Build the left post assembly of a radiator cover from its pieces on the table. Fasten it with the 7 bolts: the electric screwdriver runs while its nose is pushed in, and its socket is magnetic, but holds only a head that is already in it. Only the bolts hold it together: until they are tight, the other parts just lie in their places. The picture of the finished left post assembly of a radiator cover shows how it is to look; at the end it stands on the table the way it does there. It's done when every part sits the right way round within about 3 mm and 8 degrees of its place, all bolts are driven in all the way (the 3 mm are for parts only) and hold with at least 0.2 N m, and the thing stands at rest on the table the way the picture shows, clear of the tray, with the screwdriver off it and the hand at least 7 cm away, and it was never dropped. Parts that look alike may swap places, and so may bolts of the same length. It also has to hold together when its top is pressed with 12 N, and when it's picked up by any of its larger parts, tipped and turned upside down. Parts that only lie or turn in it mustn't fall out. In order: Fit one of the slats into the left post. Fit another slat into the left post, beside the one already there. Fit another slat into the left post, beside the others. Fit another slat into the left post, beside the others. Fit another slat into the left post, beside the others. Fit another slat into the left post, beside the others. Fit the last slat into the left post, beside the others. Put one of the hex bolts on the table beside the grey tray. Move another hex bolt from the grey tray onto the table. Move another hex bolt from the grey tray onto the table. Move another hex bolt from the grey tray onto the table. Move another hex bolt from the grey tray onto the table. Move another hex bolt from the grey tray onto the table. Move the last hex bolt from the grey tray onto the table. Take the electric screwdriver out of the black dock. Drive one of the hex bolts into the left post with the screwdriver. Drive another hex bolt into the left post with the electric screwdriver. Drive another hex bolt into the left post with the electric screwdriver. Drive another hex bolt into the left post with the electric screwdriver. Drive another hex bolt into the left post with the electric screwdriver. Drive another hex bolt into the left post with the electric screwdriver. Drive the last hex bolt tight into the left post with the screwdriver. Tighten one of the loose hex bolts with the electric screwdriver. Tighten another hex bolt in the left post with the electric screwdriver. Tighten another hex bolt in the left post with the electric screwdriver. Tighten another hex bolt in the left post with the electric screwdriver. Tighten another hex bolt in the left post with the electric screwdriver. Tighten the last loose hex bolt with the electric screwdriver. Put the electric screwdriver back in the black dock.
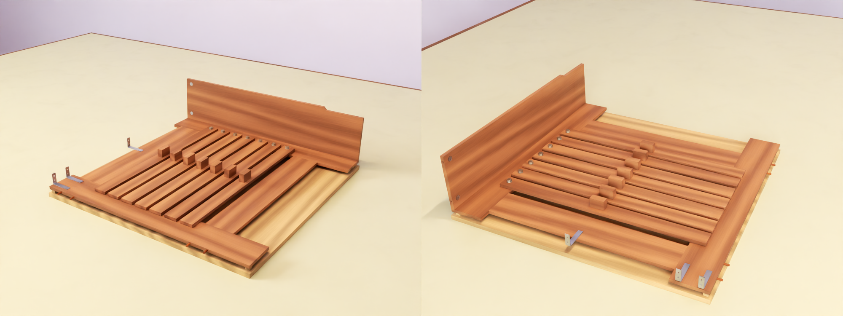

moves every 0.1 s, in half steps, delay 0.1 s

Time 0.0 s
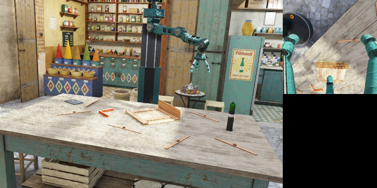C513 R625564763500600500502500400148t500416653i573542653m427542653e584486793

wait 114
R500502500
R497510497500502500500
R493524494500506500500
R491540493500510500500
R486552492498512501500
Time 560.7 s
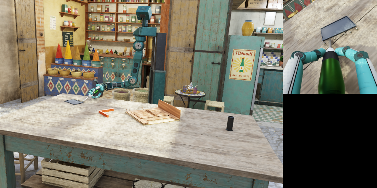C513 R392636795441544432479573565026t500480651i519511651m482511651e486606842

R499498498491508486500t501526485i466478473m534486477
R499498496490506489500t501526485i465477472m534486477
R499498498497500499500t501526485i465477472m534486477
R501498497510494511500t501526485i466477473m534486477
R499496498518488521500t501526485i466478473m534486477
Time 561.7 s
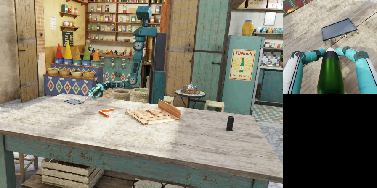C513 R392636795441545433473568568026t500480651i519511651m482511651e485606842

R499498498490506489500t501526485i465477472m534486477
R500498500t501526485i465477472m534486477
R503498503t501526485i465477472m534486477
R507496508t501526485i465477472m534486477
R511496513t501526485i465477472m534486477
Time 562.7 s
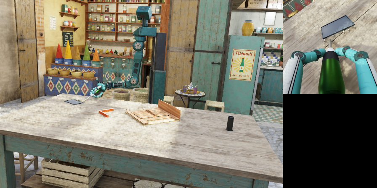C513 R395636799442544432478572566026t500480651i519511651m482511651e489606842

Rt501526485i465477472m534486477
Rt501526485i465477472m534486477
Rt501526485i465477472m534486477
Rt501526485i465477472m534486477
R501498502t501526485i465477472m534486477
Rt501526485i465477472m534486477
Rt501526485i465477472m534486477
Rt501526485i465477472m534486477
Rt501526485i465477472m534486477
Rt501526485i465477473m534486477
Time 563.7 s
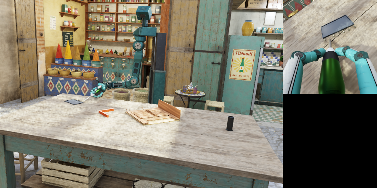C513 R395635799442544432478572566026t500480651i519511651m482511651e489606842

Rt501526485i465477473m534486477
Rt501526485i465477472m534486477
Rt501526485i465477472m534486477
Rt501526485i465477472m534486477
Rt501526485i465477473m534486477
Rt501526485i465477473m534486477
Rt501526485i465477472m534486477
Rt501526485i465477472m534486477
Rt501526485i465477472m534486477
Rt501526485i465477473m534486477
Rt501526485i465477473m534486477
Rt501526485i465477472m534486477
Rt501526485i465477472m534486477
Rt501526485i465477472m534486477
Rt501526486i465478473m534486477
Rt501526486i465478473m534486477
Rt501526485i465477472m534486477
Rt501526485i465477472m534486477
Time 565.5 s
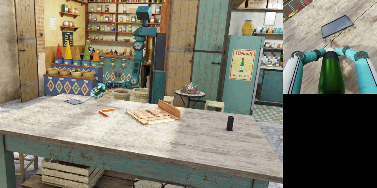C513 R395635799442544432478572566026t500480651i519511651m482511651e489606842

Rt501526485i465477472m534486477
Rt501526486i465478473m534486477
Rt501526486i465478473m534486477
Rt501526485i465477472m534486477
Rt501526485i465477472m534486477
Rt501526485i465477472m534486477
Rt501526486i465478473m534486477
Rt501526486i465478473m534486477
Rt501526486i465477473m534486477
Rt501526485i465477472m534486477
Rt501526485i465477472m534486477
Rt501526486i465478473m534486477
Rt501526486i465478473m534486477
Rt501526486i465477473m534486477
Rt501526485i465477472m534486477
Rt501526485i465477472m534486477
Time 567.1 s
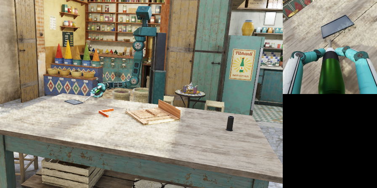C513 R395635799442544432478572566026t500480651i519511651m482511651e489606842

Rt501526486i465478473m534486477
Rt501526486i465478473m534486477
Rt501526486i465477473m534486477
Rt501526485i465477472m534486477
Rt501526485i465477472m534486477
Rt501526486i465478473m534486477
Rt501526486i465478473m534486477
Rt501526486i465477473m534486477
R502494499t501526485i465477472m534486477
R504482494500498500500t501526485i465477472m534486477
R509470484502492499500t501526486i465478473m534486477
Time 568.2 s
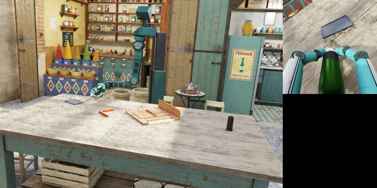C513 R396634799442544432478572565026t500480651i519511651m482511651e489606842

R514464458508482497500t501526486i465478473m534486477
R520462433511472494500t501526486i465477473m534486477
R526464416512464493500t501526485i465477472m534486477
R535468404514460493500t501526485i465477472m534486477
R544472400518460491500t501526486i465477473m534486477
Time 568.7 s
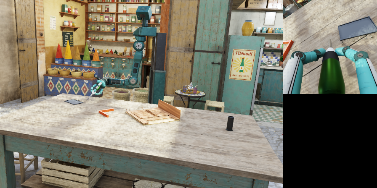C513 R403625780464554424464567565026t500480651i519511651m482511651e483606840

R549472401521462488500t501526486i465477473m534486477
R553472406522464485500t501526485i465477472m534486477
R556472409524468485500t501526485i465477472m534486477
R560470414525472482500t501526486i465477473m534486477
R562470420527476481500t501526486i465478473m534486477
